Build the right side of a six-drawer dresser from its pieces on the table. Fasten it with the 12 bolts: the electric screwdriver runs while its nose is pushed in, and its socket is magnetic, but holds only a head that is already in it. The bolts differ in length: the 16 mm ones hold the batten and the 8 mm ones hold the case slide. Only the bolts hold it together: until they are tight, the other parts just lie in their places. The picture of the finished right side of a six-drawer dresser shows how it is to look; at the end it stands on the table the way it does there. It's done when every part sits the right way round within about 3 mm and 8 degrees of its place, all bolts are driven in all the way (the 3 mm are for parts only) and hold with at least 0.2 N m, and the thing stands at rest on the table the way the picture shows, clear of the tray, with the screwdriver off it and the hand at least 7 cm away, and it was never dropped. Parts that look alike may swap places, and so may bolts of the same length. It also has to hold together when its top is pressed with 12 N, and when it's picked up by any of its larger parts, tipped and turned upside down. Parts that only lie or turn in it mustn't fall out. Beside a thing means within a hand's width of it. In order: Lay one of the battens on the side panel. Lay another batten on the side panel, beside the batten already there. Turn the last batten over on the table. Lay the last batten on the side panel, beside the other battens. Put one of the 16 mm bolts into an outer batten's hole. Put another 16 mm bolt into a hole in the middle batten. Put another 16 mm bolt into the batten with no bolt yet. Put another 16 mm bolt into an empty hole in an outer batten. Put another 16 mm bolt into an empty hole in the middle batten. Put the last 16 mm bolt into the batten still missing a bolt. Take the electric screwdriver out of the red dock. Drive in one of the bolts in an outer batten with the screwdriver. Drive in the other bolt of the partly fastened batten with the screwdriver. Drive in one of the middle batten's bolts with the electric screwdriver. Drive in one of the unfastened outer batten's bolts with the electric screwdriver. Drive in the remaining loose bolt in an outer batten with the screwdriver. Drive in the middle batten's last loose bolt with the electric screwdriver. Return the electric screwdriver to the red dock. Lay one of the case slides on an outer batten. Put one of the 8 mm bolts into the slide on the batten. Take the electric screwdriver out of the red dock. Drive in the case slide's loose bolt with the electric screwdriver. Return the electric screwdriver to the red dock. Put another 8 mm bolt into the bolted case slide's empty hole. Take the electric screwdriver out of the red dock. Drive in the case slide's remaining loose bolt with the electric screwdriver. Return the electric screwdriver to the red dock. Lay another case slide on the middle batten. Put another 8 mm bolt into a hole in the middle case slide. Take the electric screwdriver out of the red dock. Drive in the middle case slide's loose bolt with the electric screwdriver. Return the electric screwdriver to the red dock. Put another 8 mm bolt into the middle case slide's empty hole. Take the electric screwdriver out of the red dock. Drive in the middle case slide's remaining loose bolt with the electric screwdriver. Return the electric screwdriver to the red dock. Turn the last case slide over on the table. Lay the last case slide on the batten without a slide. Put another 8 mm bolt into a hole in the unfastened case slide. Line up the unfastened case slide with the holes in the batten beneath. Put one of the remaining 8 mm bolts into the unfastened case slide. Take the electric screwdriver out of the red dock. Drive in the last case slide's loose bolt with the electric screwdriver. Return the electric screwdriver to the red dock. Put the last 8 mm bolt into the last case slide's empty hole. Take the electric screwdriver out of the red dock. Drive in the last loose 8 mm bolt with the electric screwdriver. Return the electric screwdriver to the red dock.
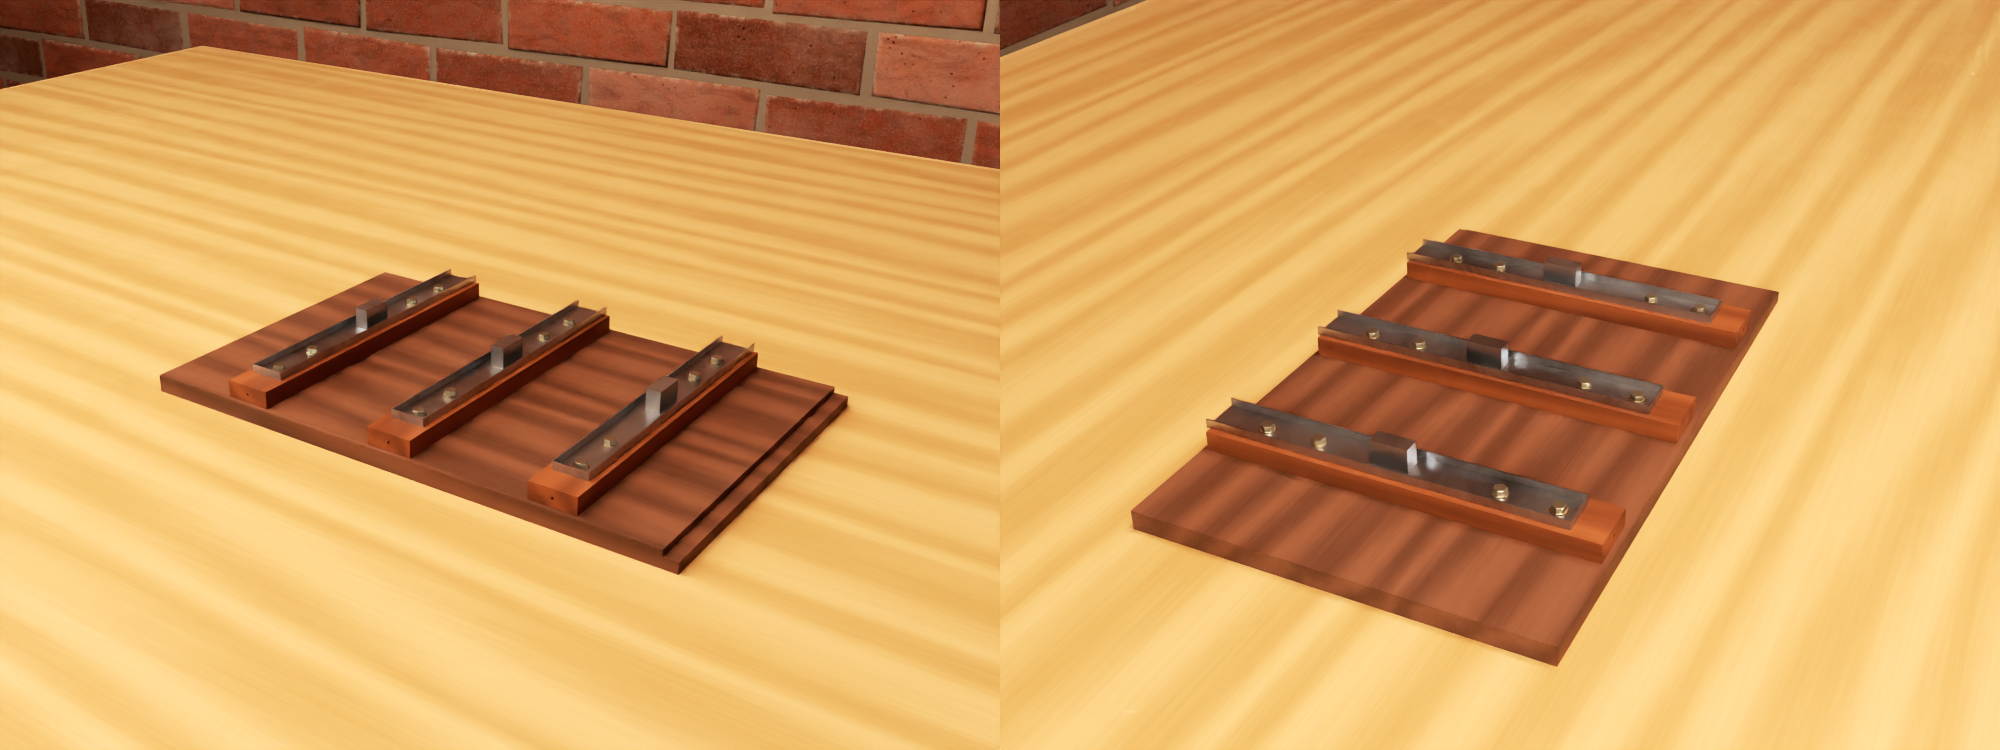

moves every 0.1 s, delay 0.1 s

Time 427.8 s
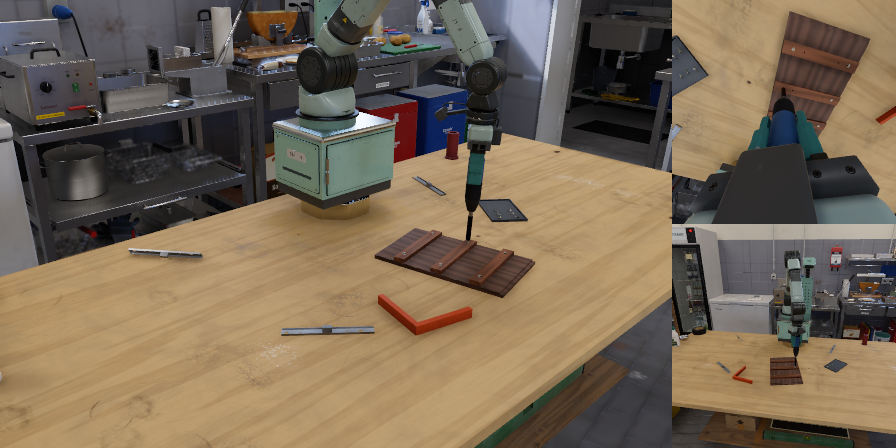C523 R581618585497600501481500402035e540495610

hold
R500500500
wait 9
R500501500
R500502500
R500503500
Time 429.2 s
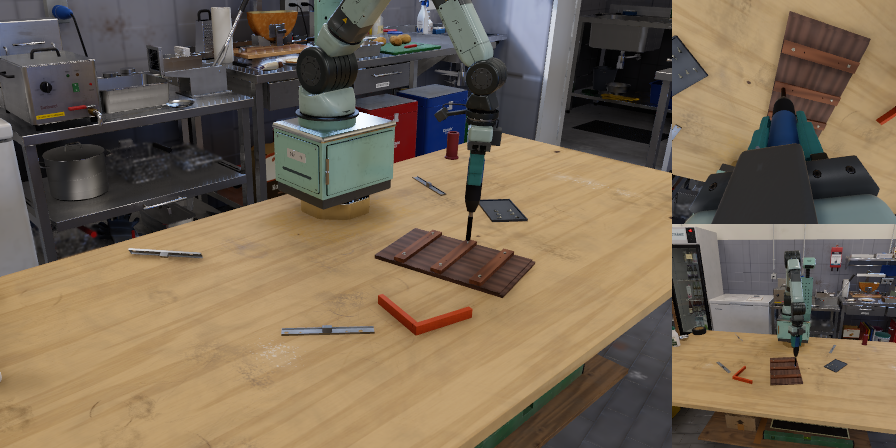C523 R581619585497600501481500402035e540495610

hold
hold
R500502500
R500502500500500501500
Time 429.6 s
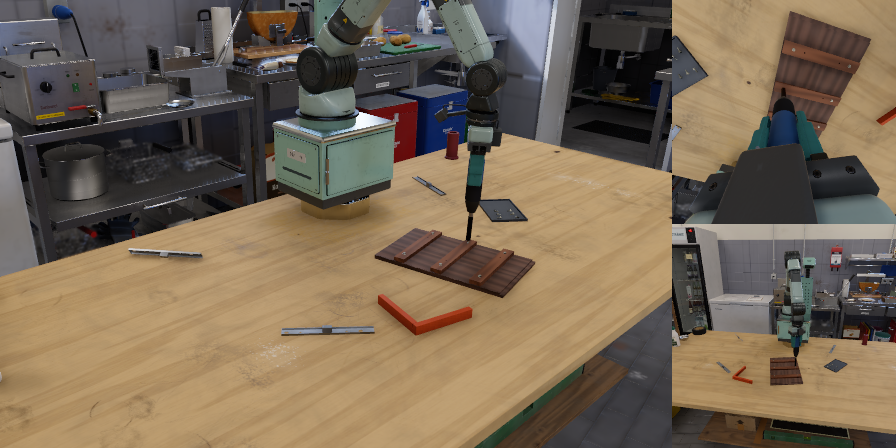C523 R581619585497600501481500402035e540495610

R500503500
hold
hold
R499502500
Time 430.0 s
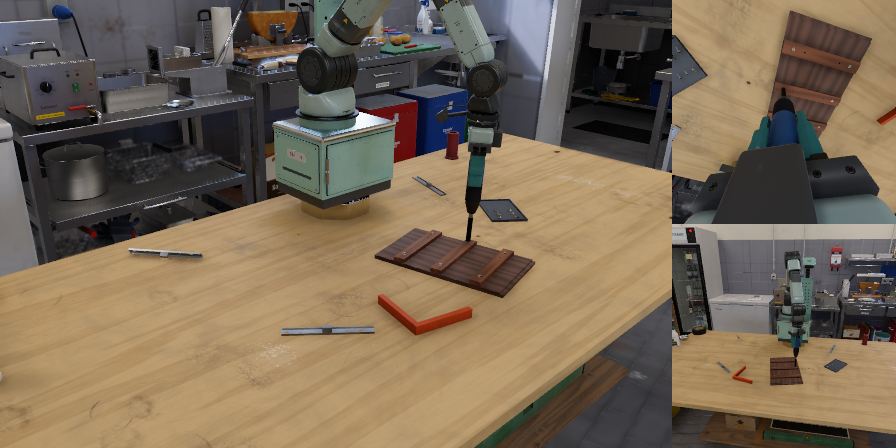C523 R582619585497600501481500402035e541496610

hold
hold
R500503500
hold
hold
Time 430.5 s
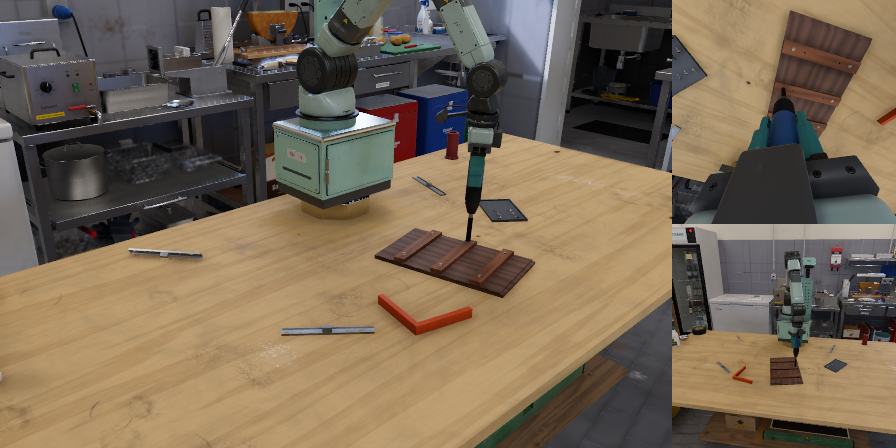C523 R582620585497600501481500402035e541496609

hold
hold
hold
hold
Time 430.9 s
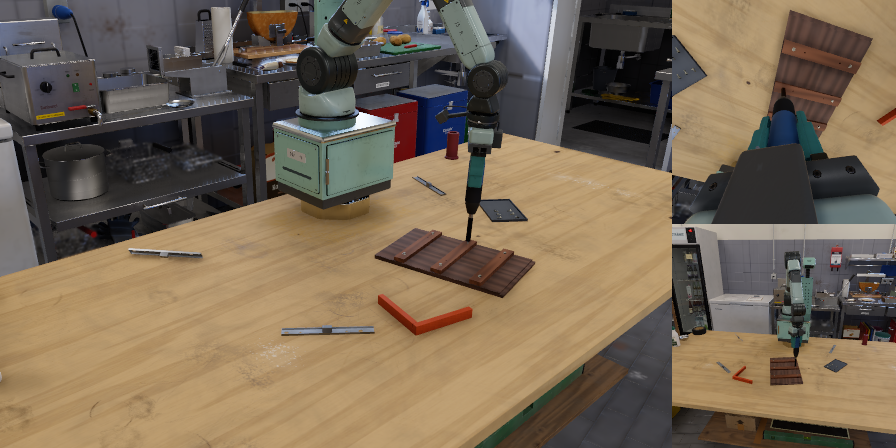C523 R582620585497600501481500402035e541496609

R499503500
hold
hold
hold
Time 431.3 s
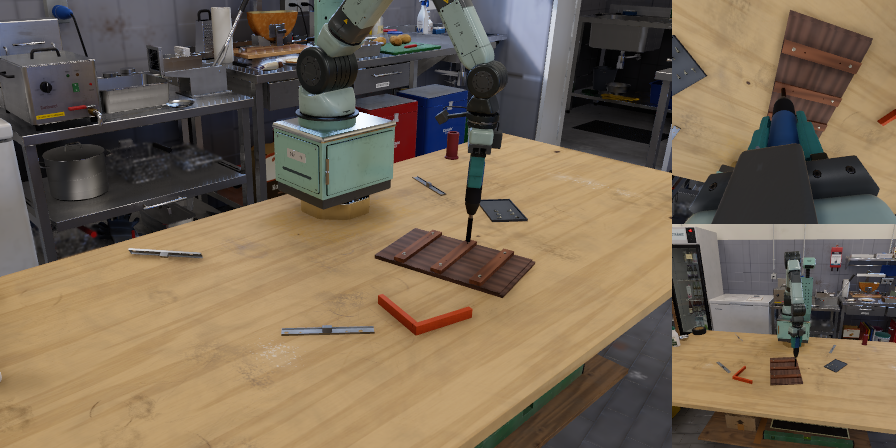C523 R581620584497600501481500402035e541496609

hold
hold
hold
R499503500
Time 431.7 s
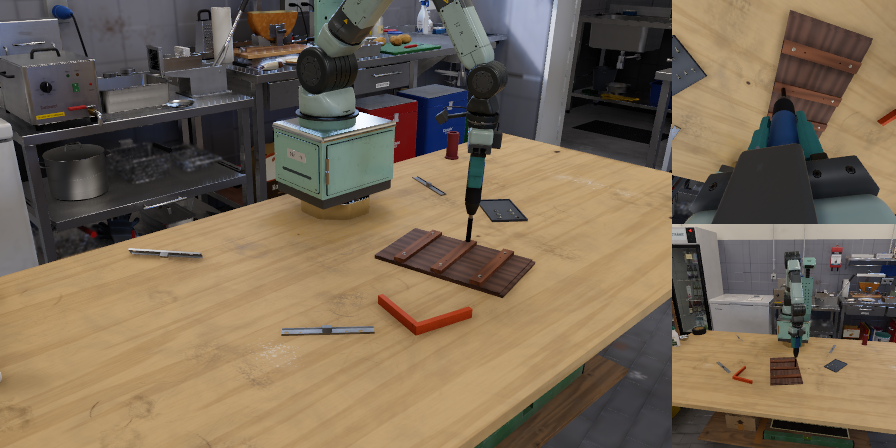C523 R581620585497600501481500402035e541496609

hold
hold
hold
hold
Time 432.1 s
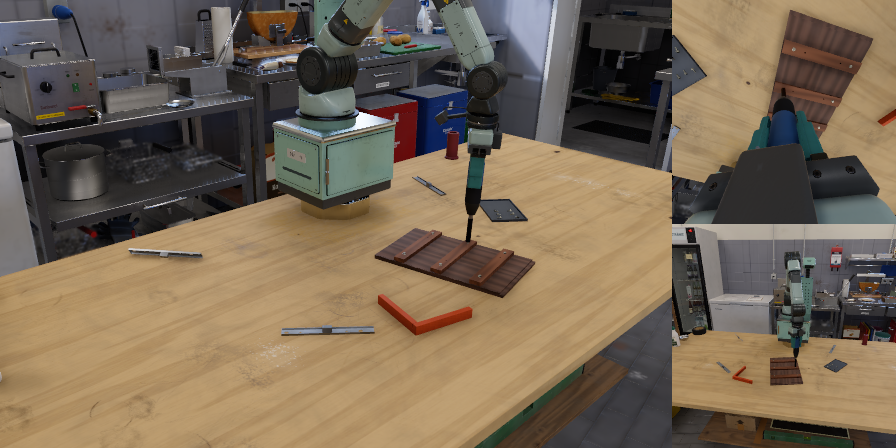C523 R581620584497600501481500402035e541496609

hold
hold
R500503500
hold
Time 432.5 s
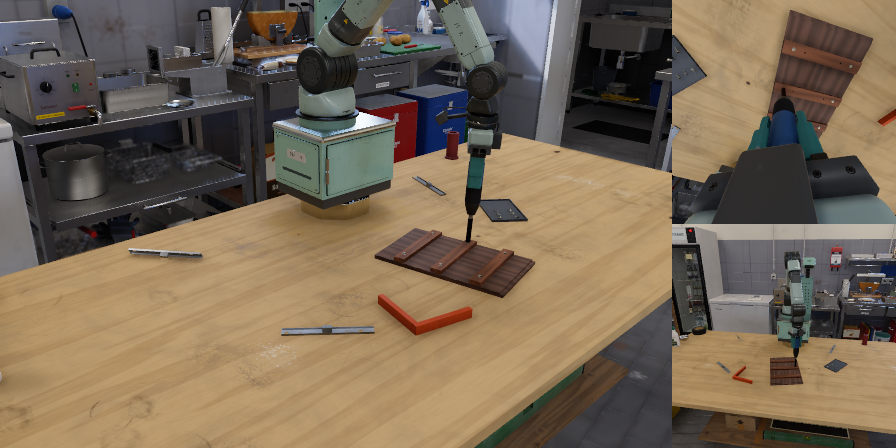C523 R581620584497600501481500402035e541496609

hold
hold
hold
hold
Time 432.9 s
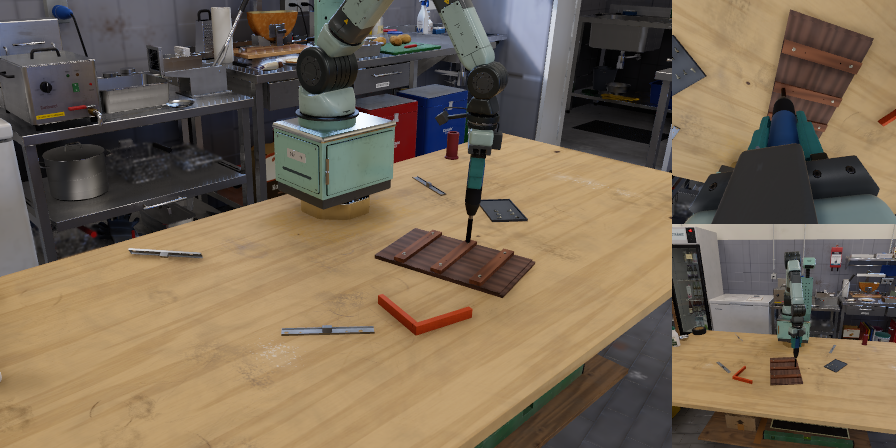C523 R582621584497600501481500402035e541497609

hold
hold
R499503500
hold
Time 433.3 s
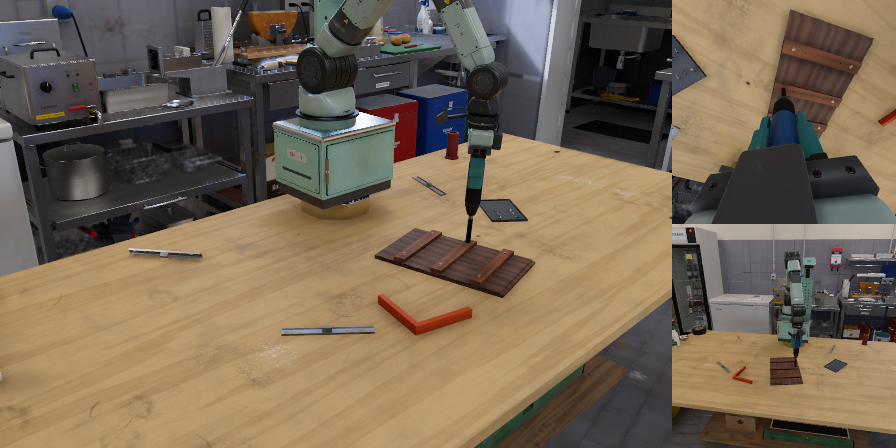C523 R582621584497600501481500402035e541497609

hold
hold
hold
hold
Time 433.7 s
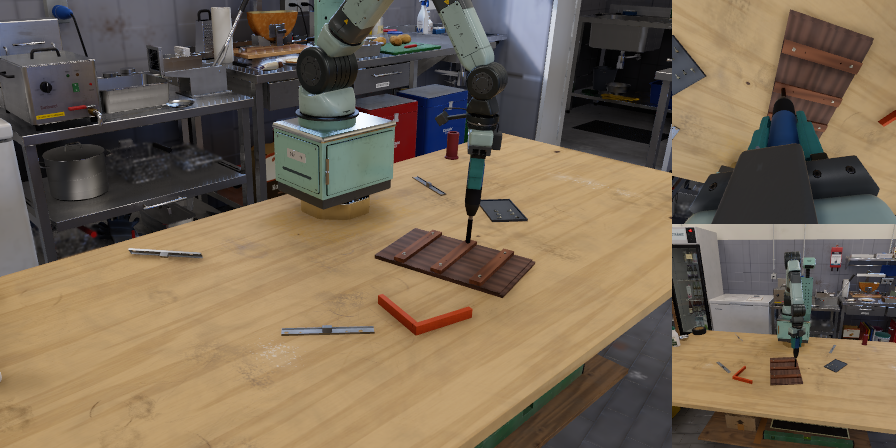C523 R581621584497600501481500402035e541497609

hold
hold
R500503500
hold
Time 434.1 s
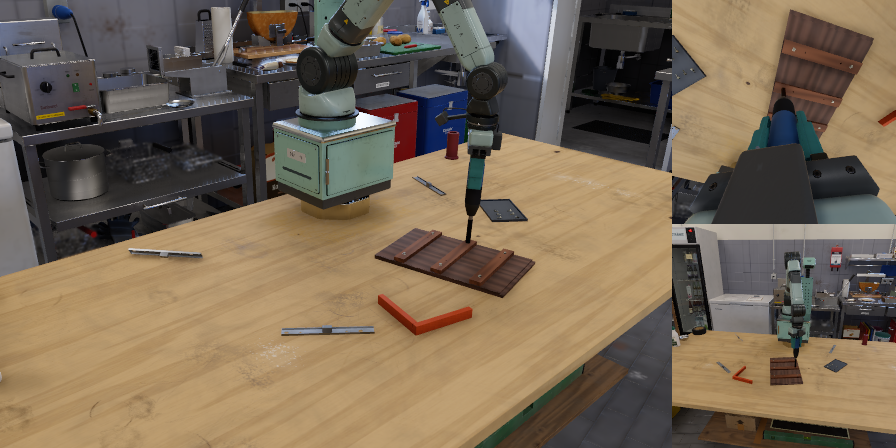C523 R581621584497600501481500402035e542497609

hold
hold
hold
hold
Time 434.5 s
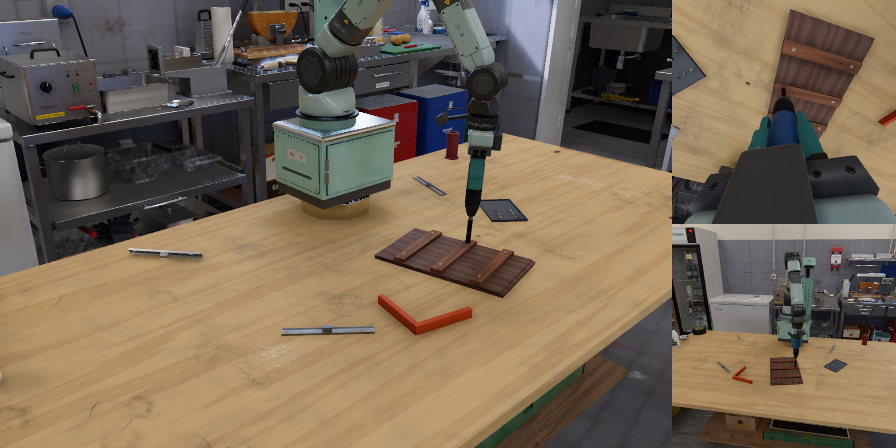C523 R582621584497600501481500402035e542497609

hold
R499503500
hold
hold
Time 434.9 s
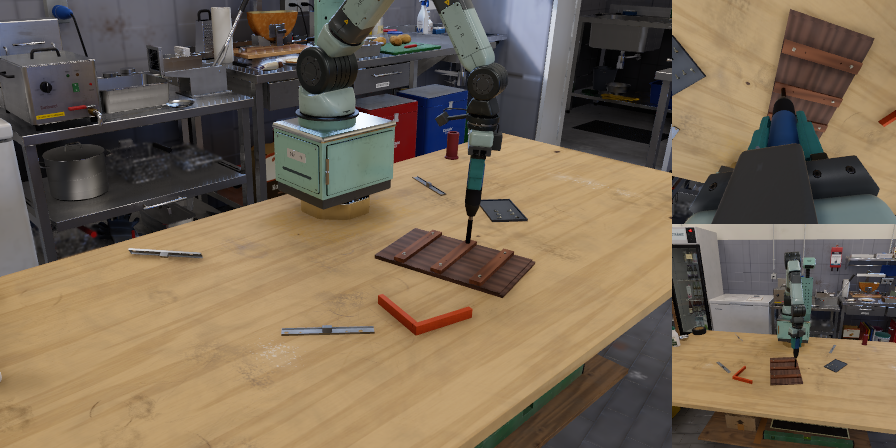C523 R581621584497600501481500402035e542497609

hold
hold
hold
hold
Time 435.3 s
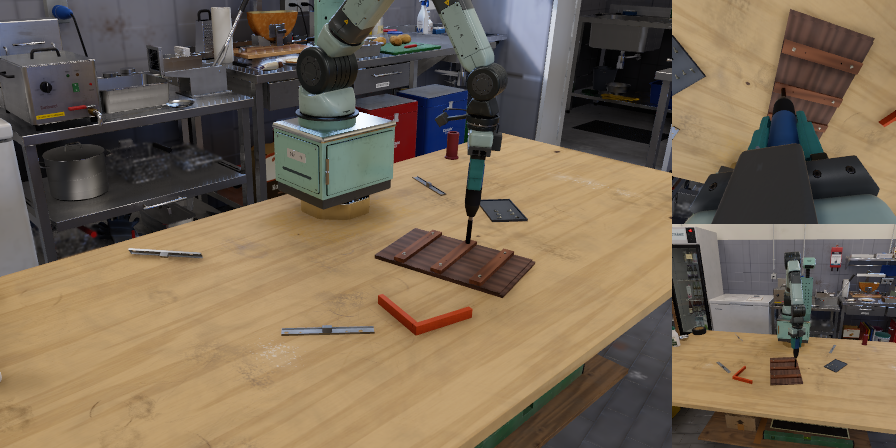C523 R581621584497600501481500402035e542497609

R500502500500500500500
hold
hold
hold
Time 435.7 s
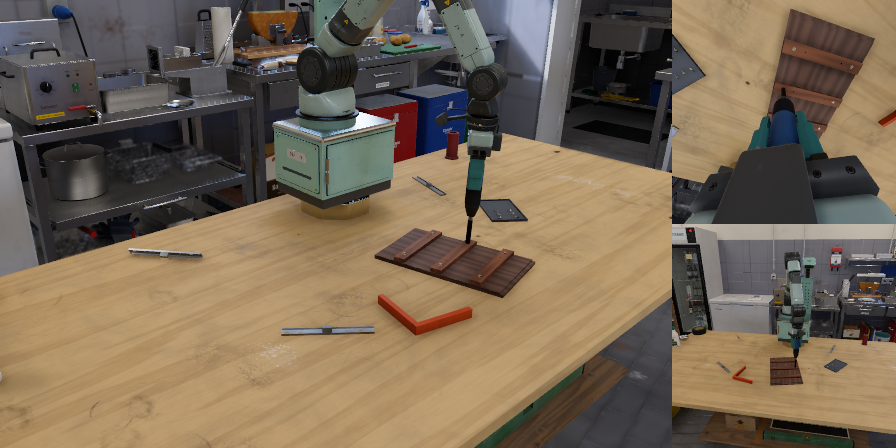C523 R581621585497600501481500402035e542497609

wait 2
R499502503498500499500
R498500507495500499500
R499500514490500500500
R501501520486500502500
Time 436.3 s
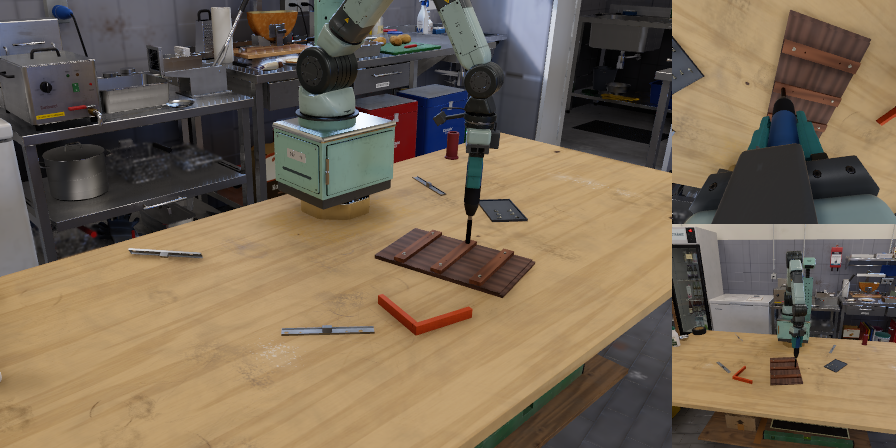C523 R581621587498600495481495402035e542496612

R502502523484500503500
R502504523484500503500e525503550
R502506520486500502500
R501505517489500502500
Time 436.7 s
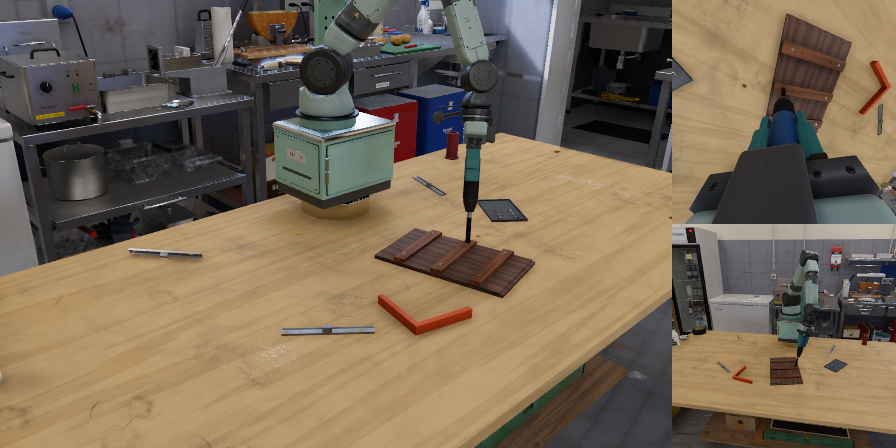C523 R582622596495595470482469407035e552494634

R501502510494500502500
R500496503
R499494500501500500500
hold
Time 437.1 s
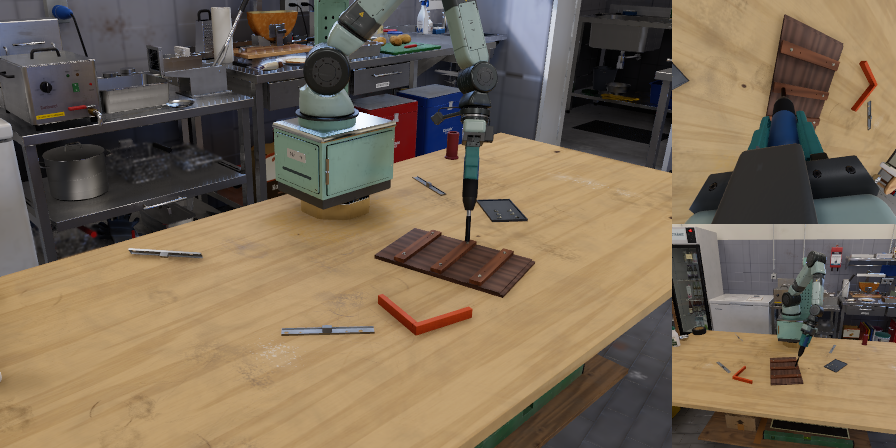C523 R582622599493592462483462409035e556496646

hold
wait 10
R500497500
R501488500
R502477501
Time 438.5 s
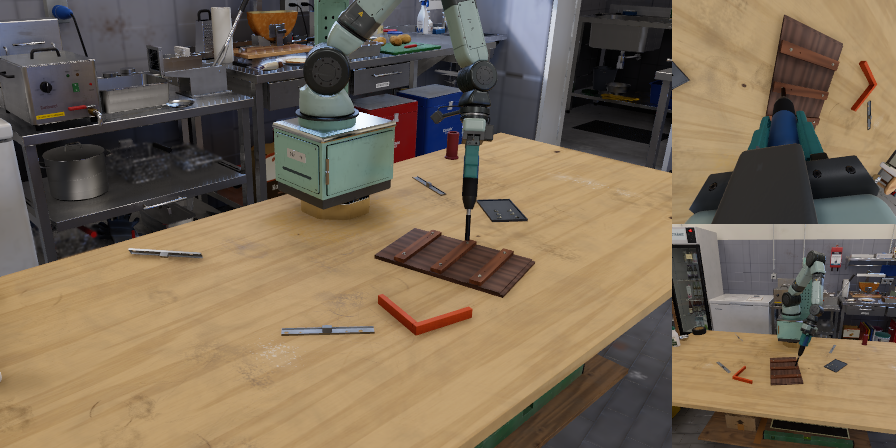C523 R582621599493592462483462409035e554494645

R503468510500497500500
R505463521501494500500
R508466533503491500500
R510471541504488500500
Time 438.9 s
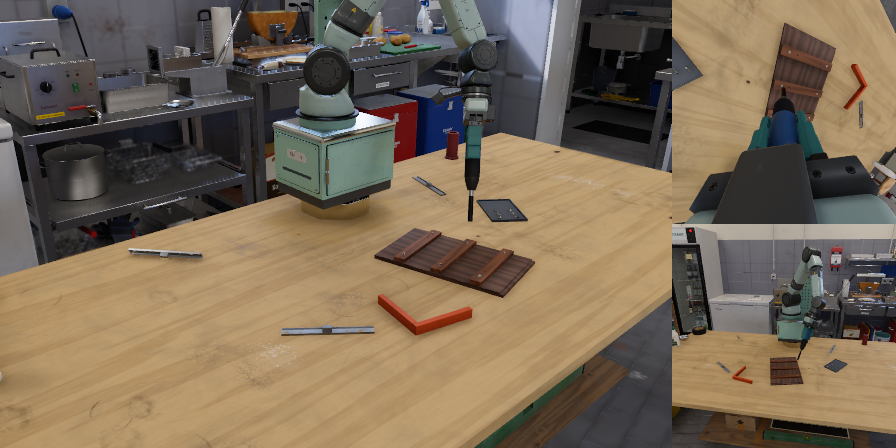C523 R584607605496593463488463408035e541486647

R510477546504486500500
R510484549504485500500
R512490550504484501500
R514493551505484501500
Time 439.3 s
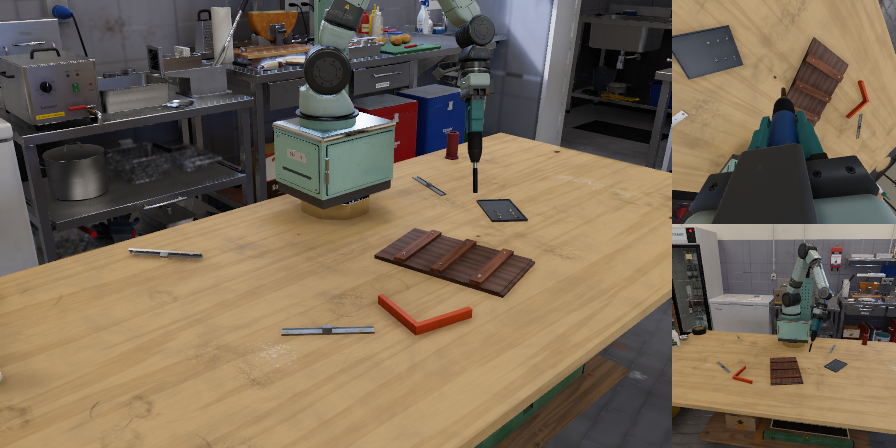C523 R588599623502595468505468405035e533482650

R514495550505485501500
R514495551504485501500
R514496550504485501500
R514498552504485501500
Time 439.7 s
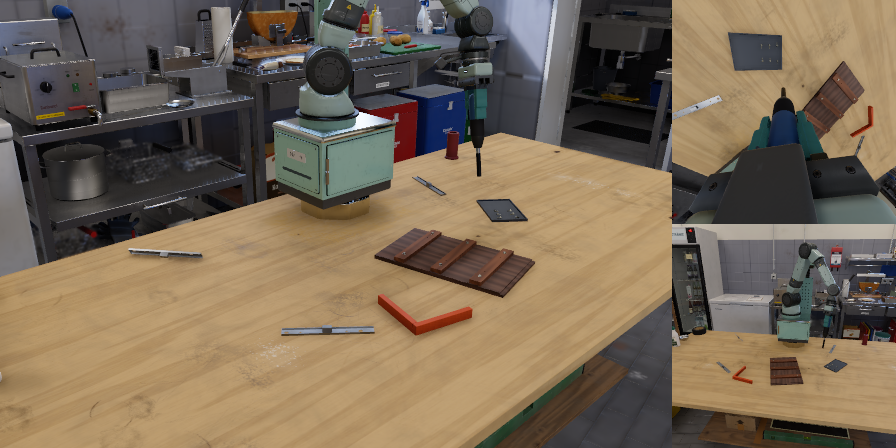C523 R594597648507597476531475408035e533482654

R513499551504486502500
R513499551504487502500
R513499551503488502500
R512499552503487502500
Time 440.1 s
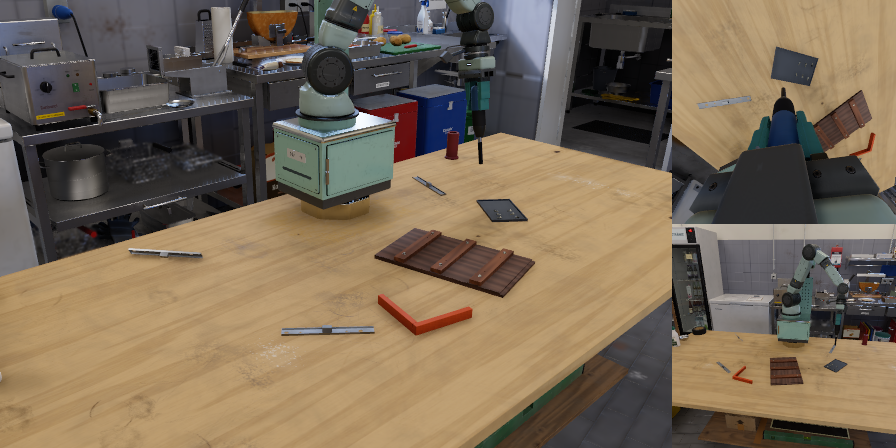C523 R599596667509598483548481414035e537484658

R511499554503487502500
R509498552503489502500
R508498550503489502500
R507498547502489502500
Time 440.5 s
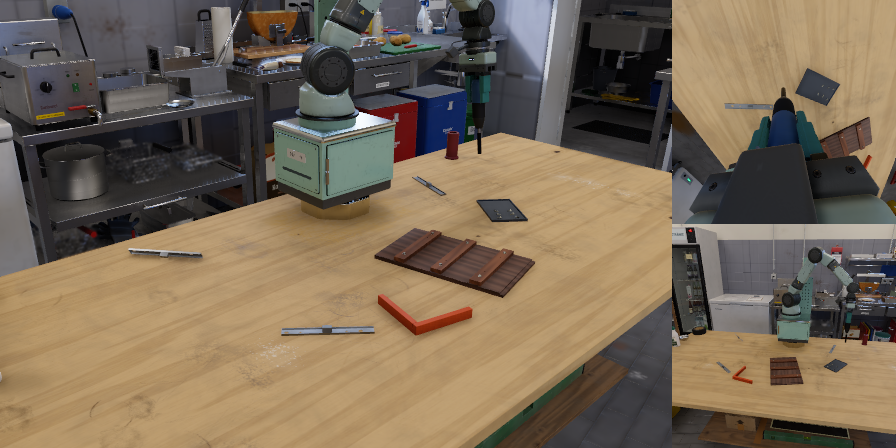C523 R604596693507599489565487425035e545490665

R506499550502490502500
R504500553502490502500
R503501554502490502500
R503501552502491501500
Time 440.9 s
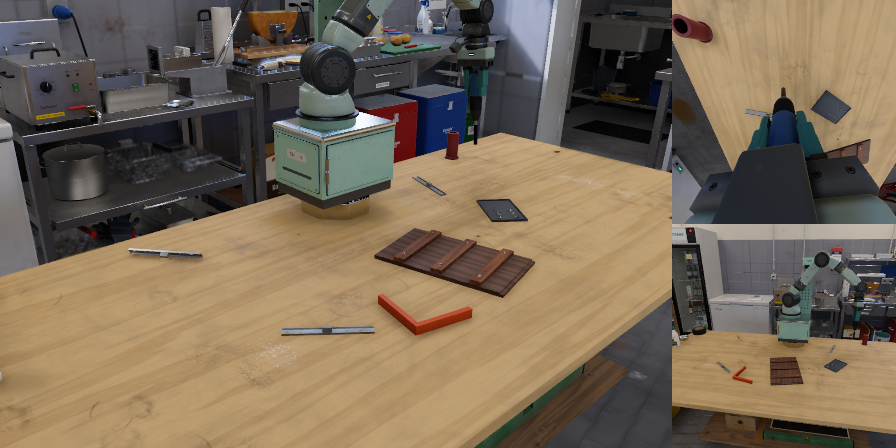C523 R606596715505600492576491436035e552497674

R503500552502491502500
R501499553502491502500
R499499551502492502500
R496500553502491502500
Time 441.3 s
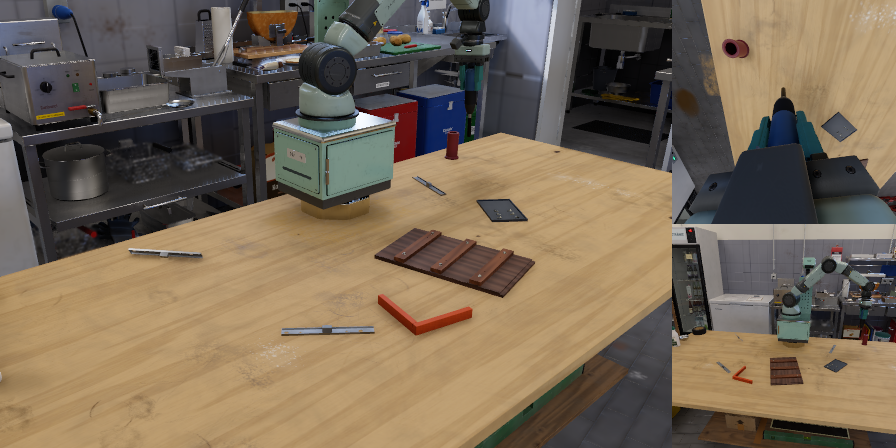C523 R607597738503600496584495447035e557506686

R495501550501492502500
R494502548501493501500
R494504542501494501500
R496505533501495501500
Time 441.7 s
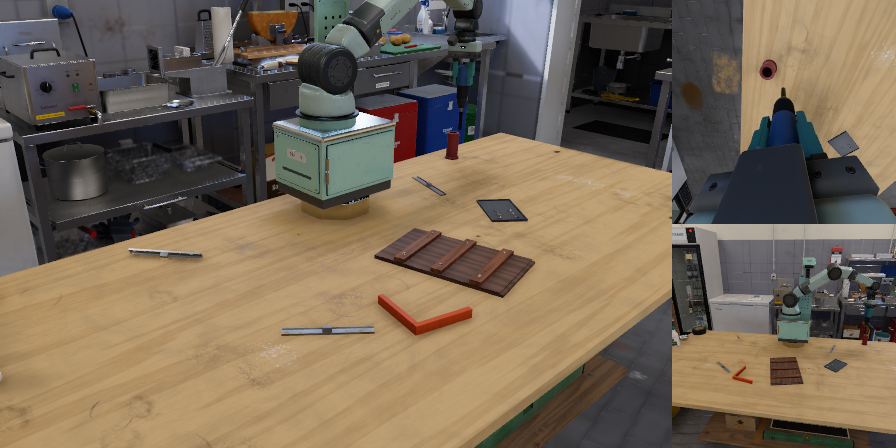C523 R605597760501600497590498457035e559518698

R497507522501496501500
R498508511
R500506504
hold
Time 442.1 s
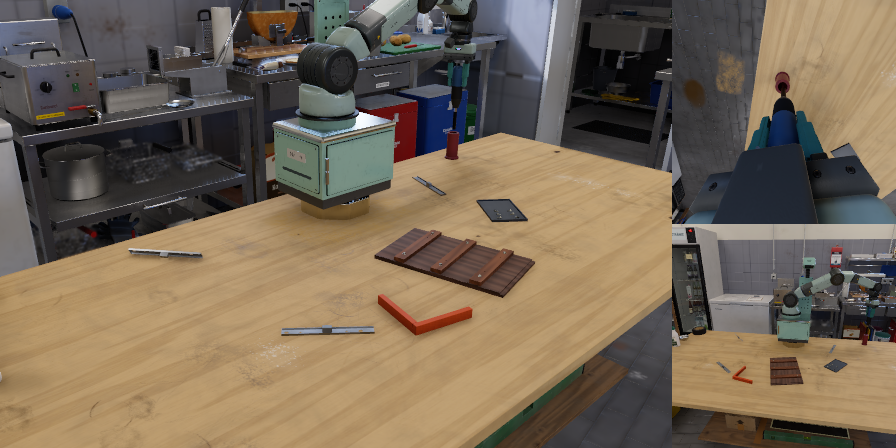C523 R604601768500600498592500461035e559524703

hold
R500498500
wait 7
R500501500
R501508500
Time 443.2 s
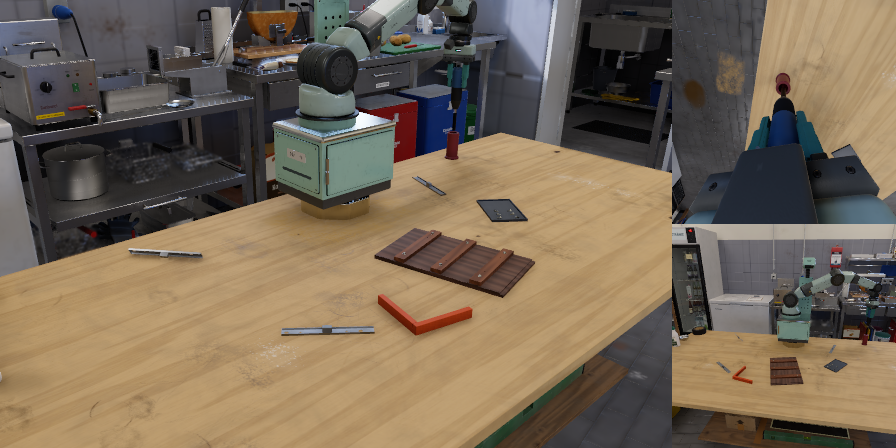C523 R604601768500600498592499461035e559524703

R501517499
R500524499501500501500
R500527500
R500527500500500500500
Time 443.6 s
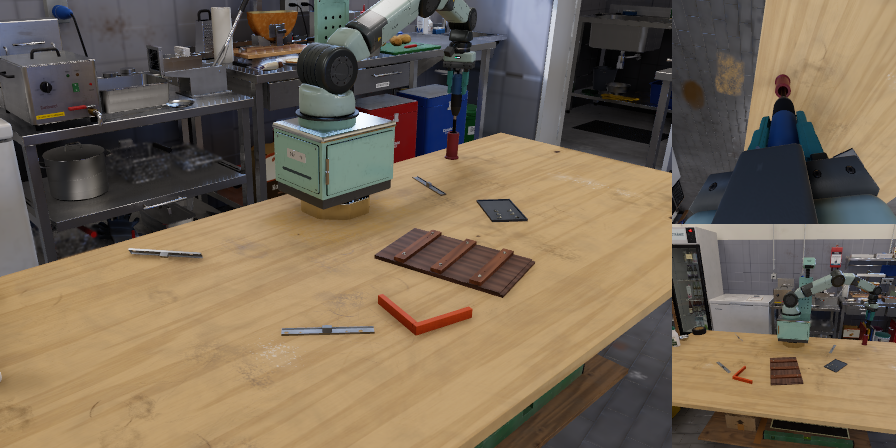C523 R604610768499600499592501461035e561528704

R500525499
R500521500
R501518500
R501512500
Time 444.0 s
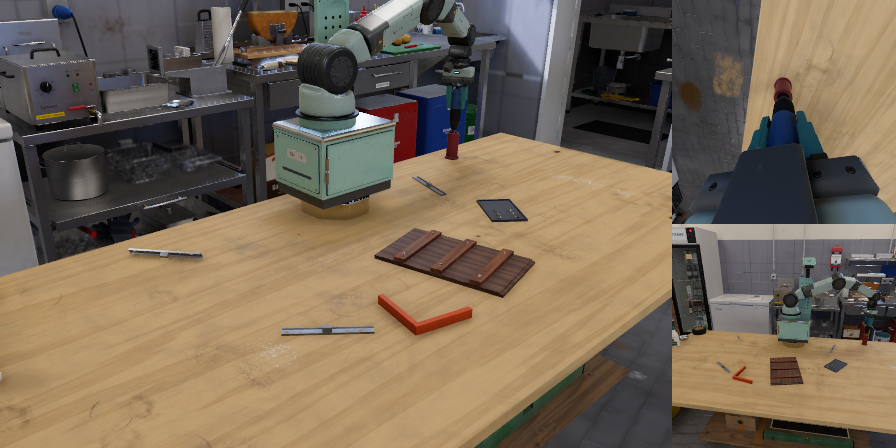C523 R604621768499600498592500461035e563533705

R500508500
R500503500
hold
hold
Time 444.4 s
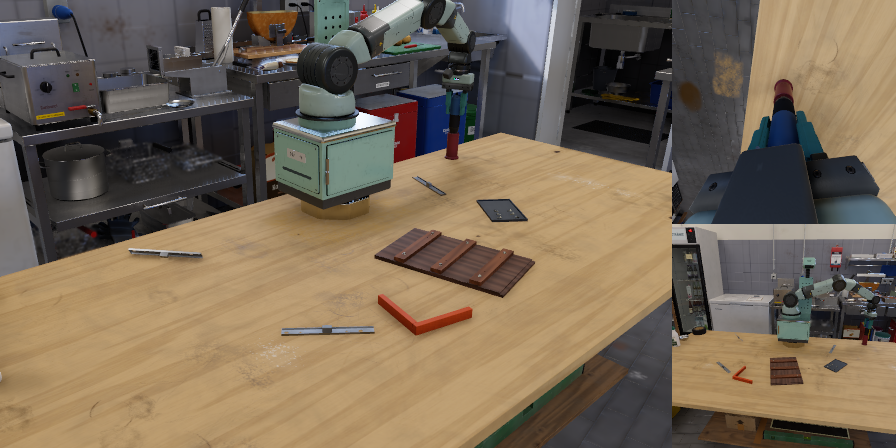C523 R604624768499600499592501461035e563534705

hold
R501500500500500499521
R501501500
hold
hold
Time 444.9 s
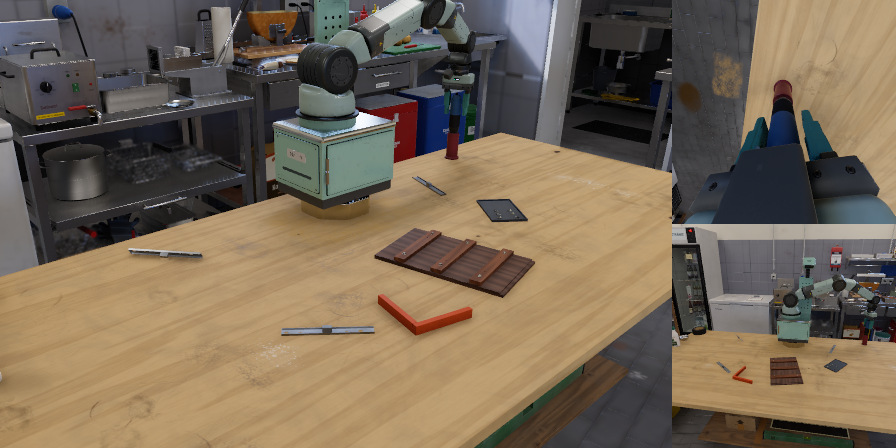C523 R604624768499600499592500461056e563534705

hold
hold
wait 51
R500497500
R499489501
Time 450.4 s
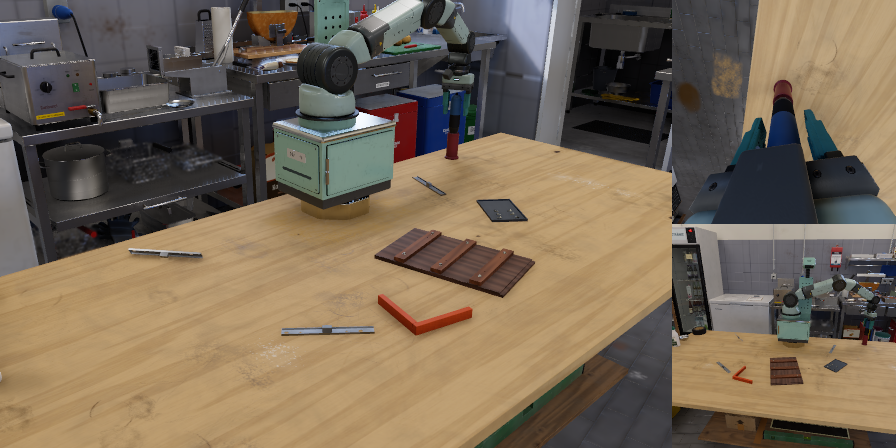C523 R604624768499600499592500461056e563534705

R499478502
R499465502
R498458499500499500474
R495458486500496500500
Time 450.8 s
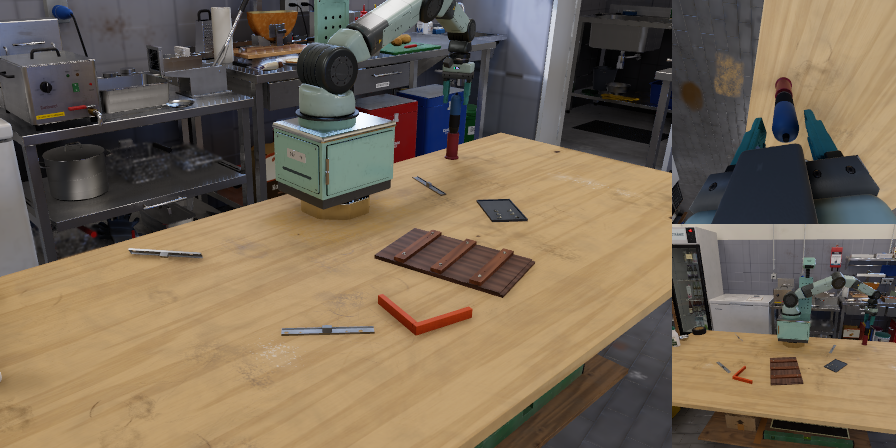C523 R604610768500600499592500461054e561527704

R493467472500493501500
R492482459500489500500
R490495451500487500500
R488501449500486500500
